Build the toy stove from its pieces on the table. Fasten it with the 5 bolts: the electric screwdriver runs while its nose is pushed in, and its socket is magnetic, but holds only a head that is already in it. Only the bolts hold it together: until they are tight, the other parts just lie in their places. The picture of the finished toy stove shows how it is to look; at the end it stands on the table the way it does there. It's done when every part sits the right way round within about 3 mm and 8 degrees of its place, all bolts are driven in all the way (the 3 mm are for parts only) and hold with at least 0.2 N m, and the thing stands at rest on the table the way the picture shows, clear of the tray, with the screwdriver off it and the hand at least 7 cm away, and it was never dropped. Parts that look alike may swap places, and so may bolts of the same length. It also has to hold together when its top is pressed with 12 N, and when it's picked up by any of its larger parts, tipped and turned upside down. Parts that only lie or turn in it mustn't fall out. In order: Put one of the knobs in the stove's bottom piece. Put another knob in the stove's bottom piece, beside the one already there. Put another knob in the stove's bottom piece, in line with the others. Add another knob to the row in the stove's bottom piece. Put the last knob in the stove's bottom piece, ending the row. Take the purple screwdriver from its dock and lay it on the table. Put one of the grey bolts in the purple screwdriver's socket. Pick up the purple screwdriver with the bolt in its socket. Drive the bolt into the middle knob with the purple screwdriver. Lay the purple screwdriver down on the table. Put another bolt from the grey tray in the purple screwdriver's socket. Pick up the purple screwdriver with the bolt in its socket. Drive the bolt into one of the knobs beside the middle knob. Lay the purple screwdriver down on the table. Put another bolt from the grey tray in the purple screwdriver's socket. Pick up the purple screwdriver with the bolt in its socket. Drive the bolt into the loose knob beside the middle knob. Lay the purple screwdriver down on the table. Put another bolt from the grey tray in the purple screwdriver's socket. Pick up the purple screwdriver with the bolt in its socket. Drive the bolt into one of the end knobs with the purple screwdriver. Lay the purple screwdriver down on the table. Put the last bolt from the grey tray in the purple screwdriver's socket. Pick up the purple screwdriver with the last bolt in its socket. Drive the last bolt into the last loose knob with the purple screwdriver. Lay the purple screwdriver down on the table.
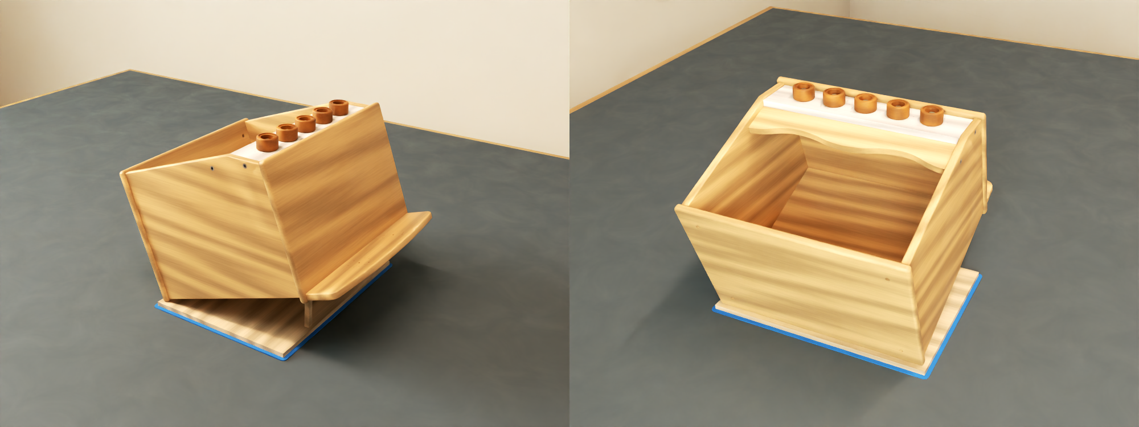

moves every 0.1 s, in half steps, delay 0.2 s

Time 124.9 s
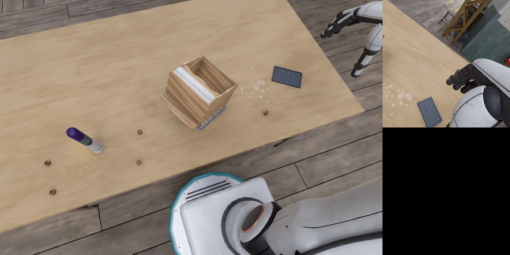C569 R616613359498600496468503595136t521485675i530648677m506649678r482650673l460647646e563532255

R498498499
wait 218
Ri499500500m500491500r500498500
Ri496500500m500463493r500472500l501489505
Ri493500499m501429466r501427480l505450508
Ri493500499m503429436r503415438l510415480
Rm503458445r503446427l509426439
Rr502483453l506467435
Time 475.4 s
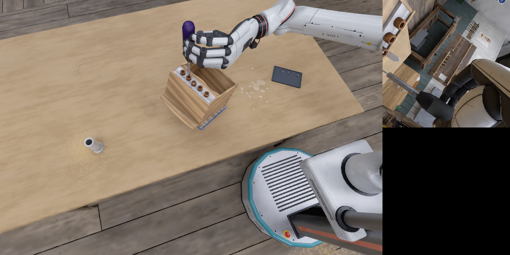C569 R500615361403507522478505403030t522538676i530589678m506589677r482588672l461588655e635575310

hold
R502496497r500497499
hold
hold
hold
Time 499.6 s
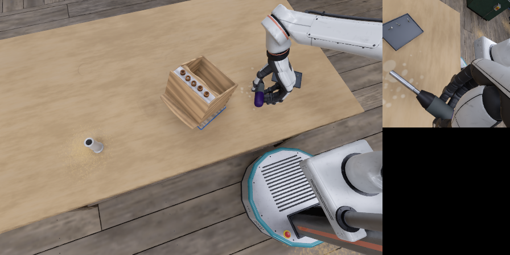C569 R571666355470595494594529483029t522539676i530590678m506589678r482587672l461588655e636570301

R544582490514484481500
R530574493509490489500
R519560496
R509542496499498497500
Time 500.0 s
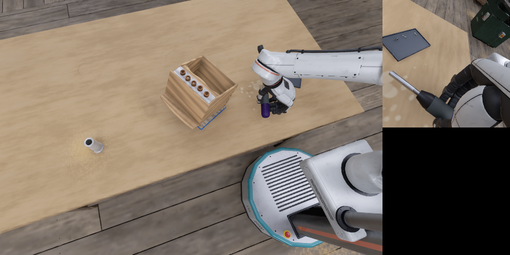C569 R582685353487599504599513501029t522539676i530590678m506589678r482587672l461588655e633571298

R507526497
R504516498500500500500
R503508499
hold
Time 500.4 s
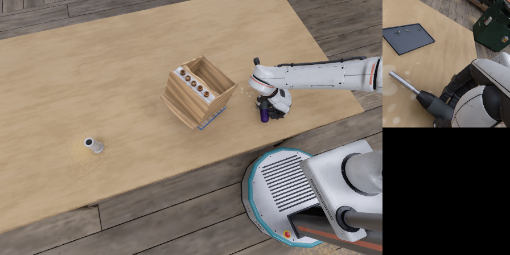C569 R584696353489599505599511504029t522539676i530590678m506589678r482587672l461588655e629574300

hold
R501502498
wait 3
R501504498t499520494i499488496m500495498r500496499
Rt499507498i500496499m500498499r500499500
Rt500499500i500501500m500501500r500501500
R501502498t500499500i500502500m500502500r500502500l500502500
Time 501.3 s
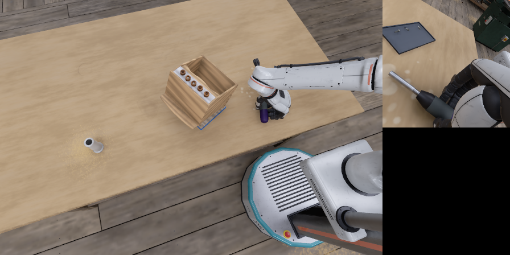C569 R584697353489599505599511503029t522539676i530590678m505589677r482587672l461588655e628574301

Rt500499500i500502500m500502500r500502500l500503500
Rt500498500i500502500m500502500r500503500l500503500
R503500499t500495500i500506500m500507500r500507500l500507500
Rt499495500i500507500m500508500r500510500l500512500
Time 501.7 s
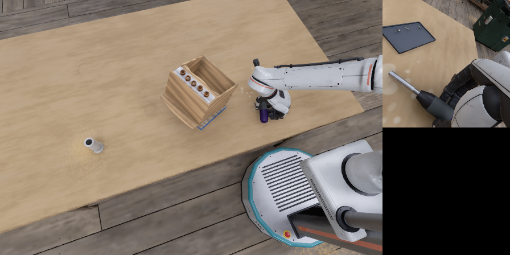C569 R584697353489599505599511503034t522536676i530592678m505591677r482589672l461590655e628574301

Ri500505500
Rt499501500
Rt499500500i500503500m500503500r500504500l500504500
hold
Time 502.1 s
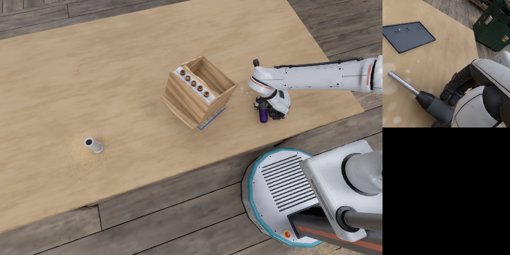C569 R584697353489599505599511503047t522531676i530599678m505599677r482599673l461601655e628574301

R503494499t500498500m500503500r500503500l500503500
R503488499t500496500i499503500m500504500r500504500l500504500
R503480499
R501470498
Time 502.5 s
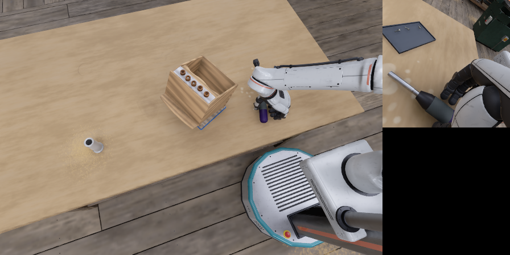C569 R584697353489599505599511504049t521531676i530602678m505601677r482602673l461605655e628574301

R501460498
R501456498
R503458499
R502474501
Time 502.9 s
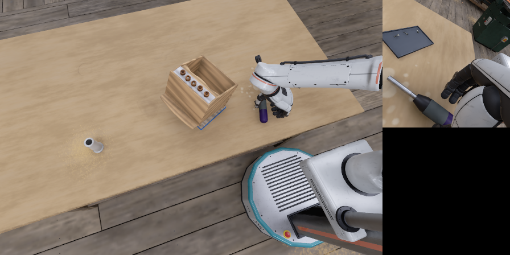C569 R584691353489599506599511504056t521528676i529604678m505605677r482606673l461608655e631572299

hold
R501500498
hold
R503498499
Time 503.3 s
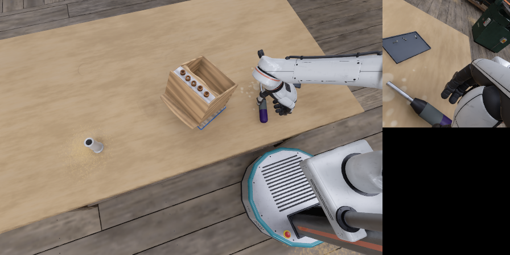C569 R584685353489599505599511504056t521528676i529605678m505605677r482606673l461608655e633571298

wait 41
Rt500498501i500504501m500498499
Rt500487502i498516502m501480488r501489496l501496499
Rt500474502i495531501m502461463r502463475l505473492
Rt501470500i493531498m503462447r503453446l509450466
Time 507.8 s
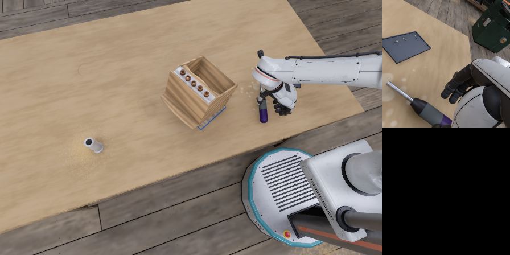C569 R584685353489599505599511504057t521527677i529606679m505605677r482606673l461608655e633571298

Rt501472497i494525496m502482451r503469437l507455442
Rt500482497m501498471r501489456l503478447
Rm501500485r501499482l500498468
Rm500499493r500499496l501501491
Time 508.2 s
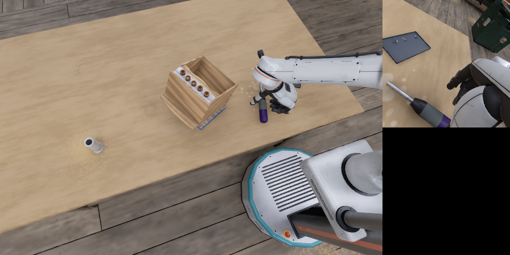C569 R584685353489599505599511503087t522494678i522642678m508562621r485557617l469557618e633571298

Ri500501500r500500497l501500497
Rr500500497l501500497
Rr500500497l500500498
Rr500500497l500501498
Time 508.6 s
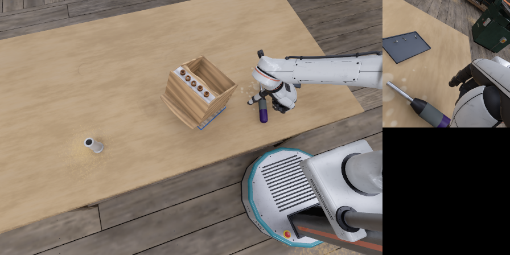C569 R584685353489599505599511503099t521485675i521648676m509562606r486556599l470554588e633571298

Rr500501498
Rt500505501i500498500r500501498
R505478503500500504500t500510501i500493501
R509452508501498510500t500515501i500489501
R517444518489490517500t500513500i500493499
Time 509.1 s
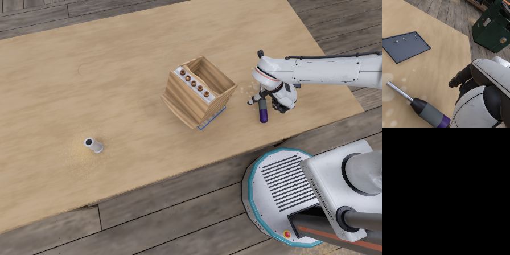C569 R584685353489599505599511504096t521486676i521645677m508562606r486556595l470555585e633571298

R525454532477480521500t500511500i500495498
R530466542469472523500t500512500i500493499
R532478546466466524500t500513500i500489500
R531490545467464526500t500511500i500487500
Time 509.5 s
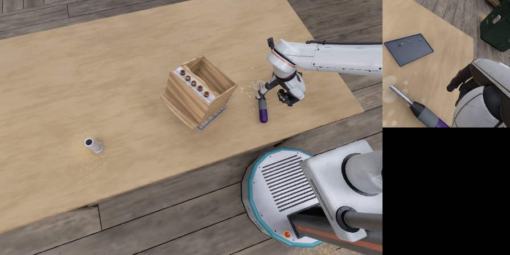C569 R587676357478597496597522510072t521503677i521632678m508562606r486557594l470555585e642566296

R529494544470460529500t501509499i500488500
R531498541475458529500t501508494i500488493
R529502540478456531500t500510486i500488485
R528504539481456533500t500507486i502488480
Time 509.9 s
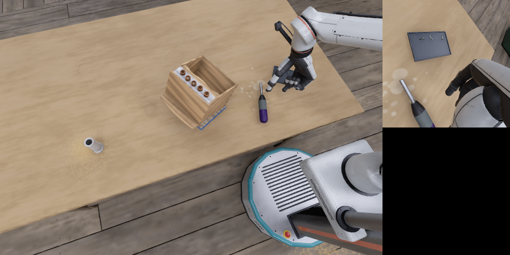C569 R593672366465587464586545526051t521518676i521617678m508562606r486557594l470555585e648566302

R527506540485454535500t500503492i502490486
R526508538489452536500t502506491i502490494
R524510537493452538500t502511493i501491499
R523510535497450538500t501512494i501488500
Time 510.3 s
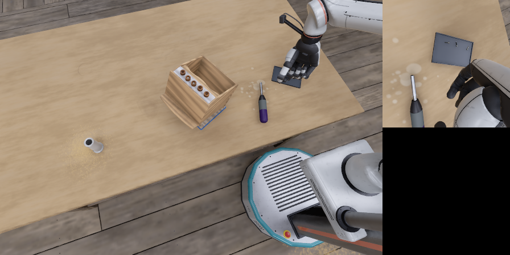C569 R599673375463570439560568542031t522528662i523600657m508562606r486557594l470555585e650569310

R523510535502450539500i502488500
R521510534506450539500t501504500i501495500
R520510532510450537500t501506500i501494500
R520510529513450536500t500508500
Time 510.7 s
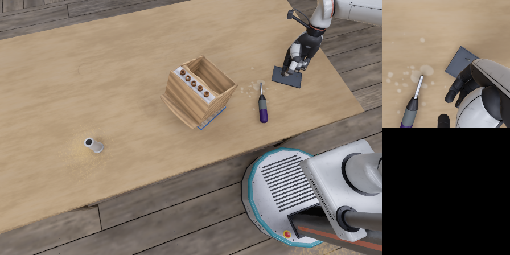C569 R604675383472557423519582554012t524541654i525587657m509562606r486557594l470555585e653574320

R518510528514452537500t500506500i500499500
R518510528519452538500t500503498i500494497m500500498r500501498l500500498
R519510526523452535500t501507496i501489495m500499495r500500496l501500496
R521510527525452535500t501511494i502486493r500500496l501501496
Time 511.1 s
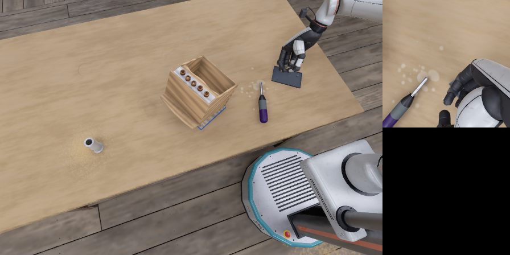C569 R609678390487557419474577558002t524548655i526582657m509562606r486557594l470555585e655578327

R519512526526452533500t501509497i502492496m500500495r500500496l501501496
R522512526529452533500t499498503i498508504m500500503r500500503l500500503
R523514524532454532500m500502505r500500503l500499503
R523514524533456530500t499497503r500500503
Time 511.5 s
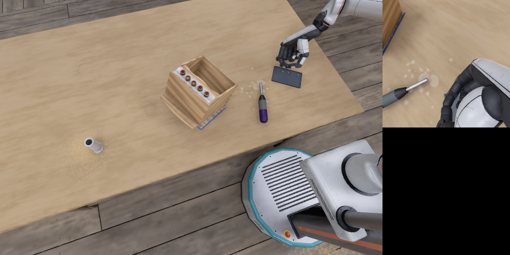C569 R613681397500569427435555552000t525555651i527572652m509561600r486557590l470556580e658581331

R524516522534456529500m500501503r500500501l500500502
R526518523537456528500i500501500m500500501
R528522523540458527500
R528524523539462525500
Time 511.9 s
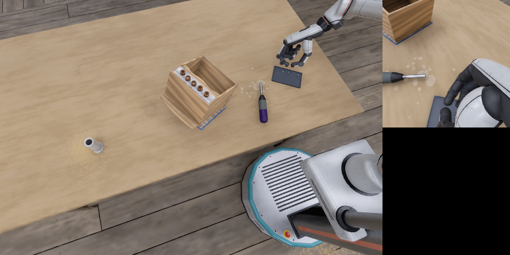C569 R618684403504585447410526534000t524552654i526581657m509562605r486557593l470555584e662582333

R527526521536466522500
R522530521527474517500
R520534517517484511500
R511526509508492505500
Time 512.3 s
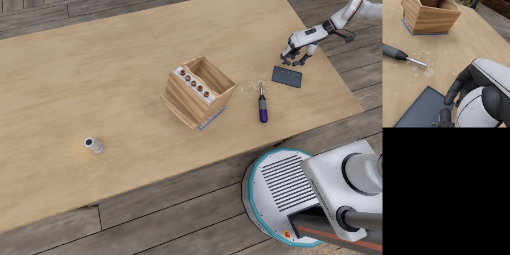C569 R624690409498597474400501509000t524552655i526581657m509562605r486557593l469555585e666583335

R505510503
hold
hold
hold
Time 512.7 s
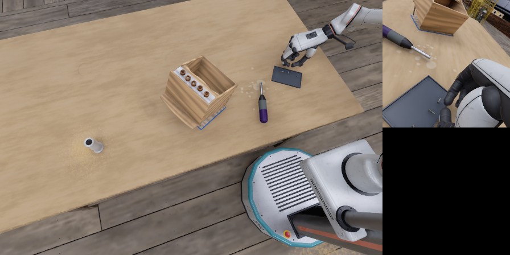C569 R626696412495598482400495501000t524552655i526581657m509562605r486557594l469555585e668586338

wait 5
R502500497
R503512488
R506524480500498500500
R506528480
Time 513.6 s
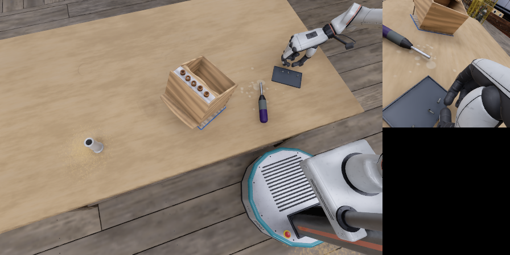C569 R626696412495598482400495501000t524552655i526581657m509562605r486557593l469555585e668586338

R503522488500498500500
R500516493
R499512497
R501508498
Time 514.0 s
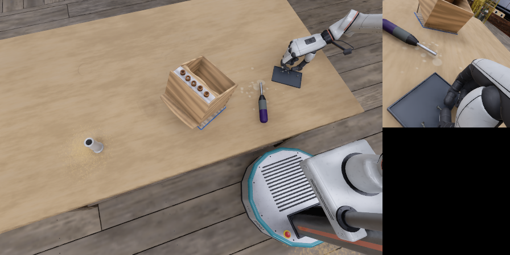C569 R627701408495598481400495500000t524552655i526581657m509562605r486557593l469555585e668586338

R501506498
hold
R499504497
hold
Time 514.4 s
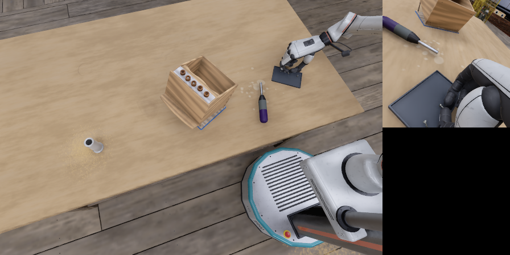C569 R627703408495598481400495500000t524553654i526581657m509562605r486557594l469555585e668587339

R501504498t500499501
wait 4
Rt499498502
hold
hold
R501502498t499497502
R501498498
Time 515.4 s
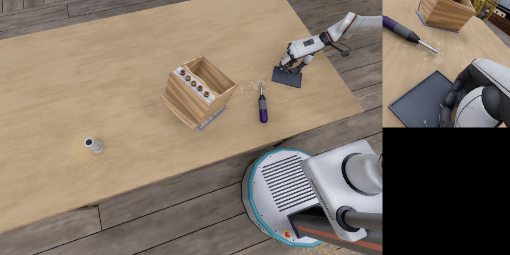C569 R627703408496598481400495500000t525553655i526581657m509562605r486557593l469555585e668587339

R501500498
R501506498t498498501
Rt499504500i500496500
Rt499505500i500495500
R501506498i500495500
Rt499503500i501495500
Rt499499500i500499499
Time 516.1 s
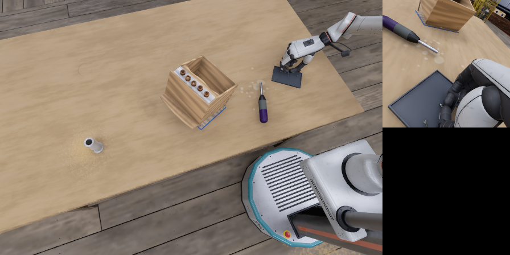C569 R627703408496598481400495500000t525557654i526578657m509562605r486557593l469555585e668587339

Rt499502499i501496498m500500498r500501498l501500498
R499504497504500500500t500505498i501494497m500499495r500500496l501501496
R500502496514500500500t500507497i501492496m500500495r500500496
R502502494522498499500m500500495r500500496l501501496
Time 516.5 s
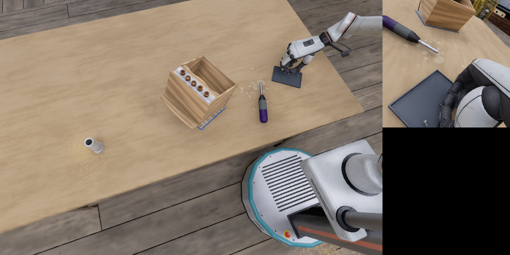C569 R627704408495598482400495500000t526557654i527575656m509562604r486557592l470556584e668587339

R502502494523498501500i501494497m500500496r500500496l501501497
R500500496519500500500m500500496r500500496l501501497
R500498496m500500496r500501496l500501497
R501494498m500500496r500501496l500500497
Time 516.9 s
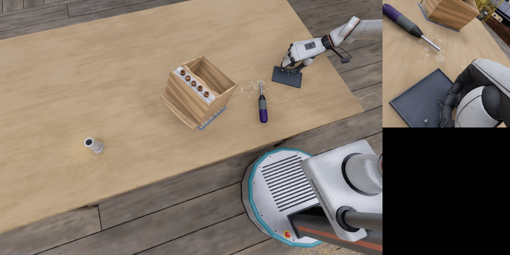C569 R627704408495600496400495499000t525558654i527574656m509562597r486557587l470557579e668582334

R501488498m500500496r499501496l500501497
R501480498m500501496r499501497l500501497
R501476498r499502498l500501497
R500478500m500502498r500502498l500501498
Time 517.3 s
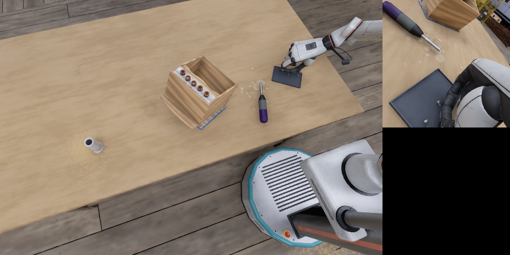C569 R627702407495600499400495499000t525558654i527574656m509562592r486558582l470558575e668580332

R501486498
Rm500501499r500502499
hold
hold
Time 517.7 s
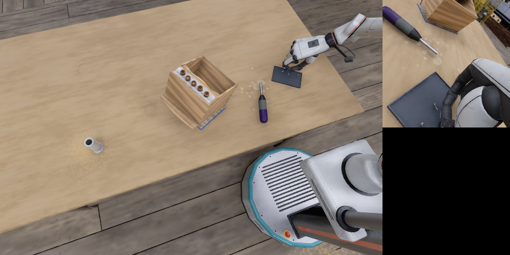C569 R627699407495600499400495499000t525558654i527574656m510564589r486560580l469559572e668579330

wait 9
R499490502497500501500t500505498i501495497m500499502r500500501l501499501
R500476507493500500500t500500499i500500499m500498507r500499502l501498505
R500472512486500500500t499496501i499505500m499498512r500497507l501497509
R502478515481500500500t499494501i499506500m499499512r500497512l501497510
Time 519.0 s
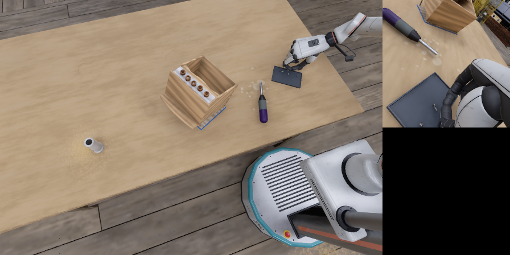C569 R627698408495600498400495499000t525558654i527575656m510564589r486561580l469559572e668579330

R502494515481500500500
R500508512484500499500r500499506
R498514506490500501500m500501503l500500501
Rl500500501
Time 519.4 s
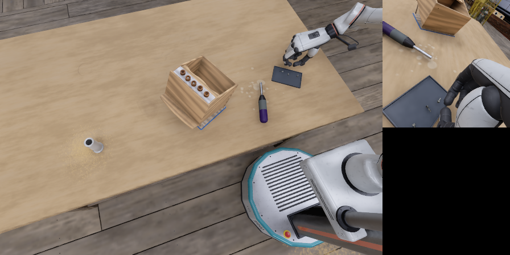C569 R627694411496599484400495500000t524553655i526581657m509561603r486557592l470555584e668583335

Rm500500502
hold
hold
hold
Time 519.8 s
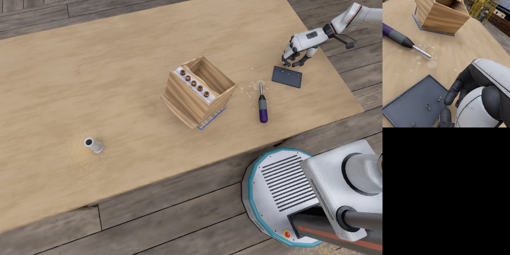C569 R627696412495598482400495500000t524552655i526582657m509562605r486557594l470555585e668586338

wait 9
Rt500499500i500501500
R501502491503510499500
R502506482508520498500
R500510474515532495500
R499514468518540495500
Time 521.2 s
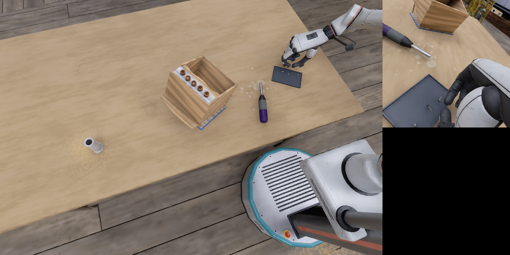C569 R627697411495598483400496505000t524551655i526582657m509561606r486557594l470555585e668585337

R500514467518536495500
R502514475515528495500
R502516485509516496500
R500518493
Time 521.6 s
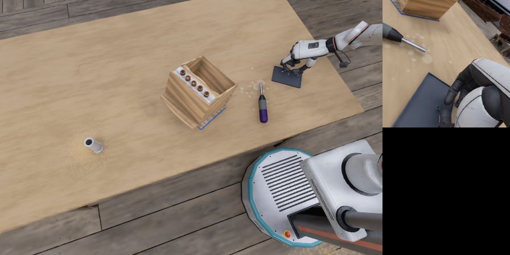C569 R627700405496600496405497530000t524551655i526582657m509562606r486557594l470555585e668575325

R503510495500494500500
R507502497500484500500
R508498498502478501500
R507498497500476500500
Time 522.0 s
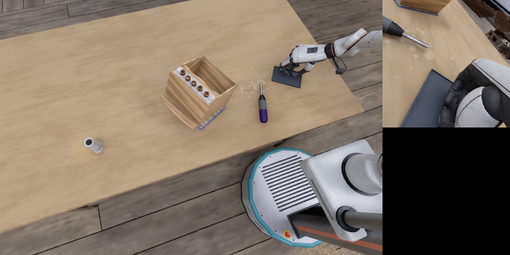C569 R627703403497600498405497531000t524551655i526582657m509562606r486557594l470555585e668573323

R506498499500476500500
R503498499500478500500
R501494498497486501500
R498484499497494501500t500501500i500499500
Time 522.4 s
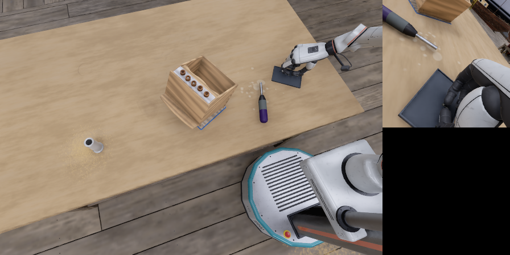C569 R629703403497600499401497514000t524551655i526582657m509562606r486557594l470555585e668576326

R497478508492498502500t500502499i500498499m500500499r500500499l500500499
R497476519485500505500t501505498i501496498m500500496r500501496l500501497
R503478525481500504500t500501500i500499500m500501500r500500501l501500500
R506478525479500503500t500499501m500500501r500500502l500500501
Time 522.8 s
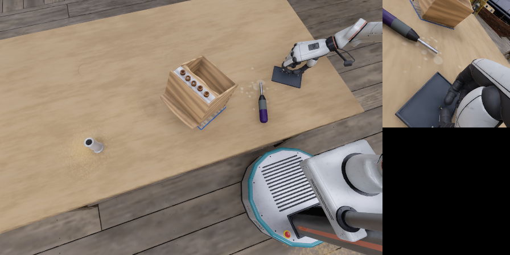C569 R628699405496600494400496509000t524552654i526581656m509561605r486557593l470555584e668577328

R504484517486502503500m500500502
R501494506494502501500
hold
hold
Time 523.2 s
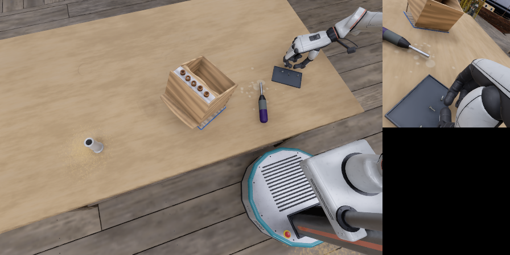C569 R629696409493598482401495510000t524553655i526581656m509562605r486557594l470555584e669582334

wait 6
R499500497
R497512489500504500500
R496524481500508500500
R496524481500508500500
R499518487502506501500
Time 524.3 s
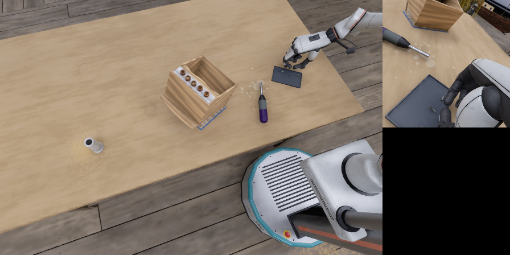C569 R628697408494598482401496511000t524552655i526581656m509562605r486557594l469556584e669582334

R500514493502504501500
R500512496
R501506498
R501504498
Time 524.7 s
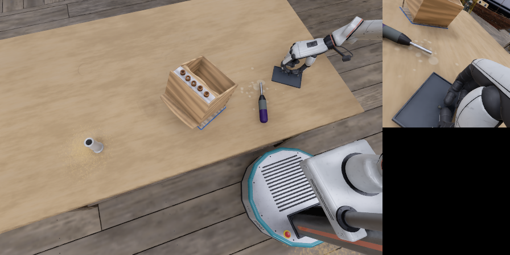C569 R628702406492598483401495516000t524552655i526581656m509562605r486557594l469556584e669582334

R501502498
R499502497
hold
R499502497
hold
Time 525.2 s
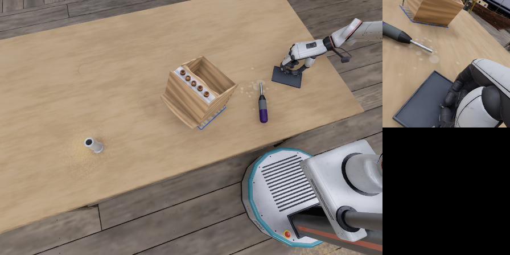C569 R628703406492598483401495516000t524553654i526581656m509562605r486557594l469556584e669582334

hold
hold
Rt500499501
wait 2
R501502498
R500500500
R500498500
R500502500t500499501
R501504498
Rt499504500i500495500
hold
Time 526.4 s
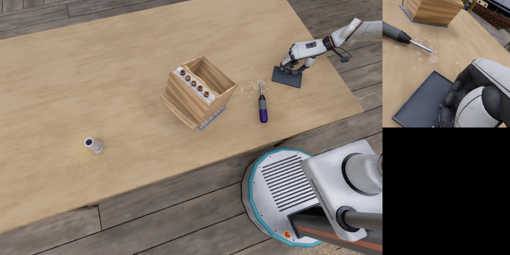C569 R628703406492598483401495516000t525552654i526581656m509562605r486557594l469556584e669582334

R499504497t499504500i500495500
Rt500503501i501496500
hold
Rt500503501i500498500
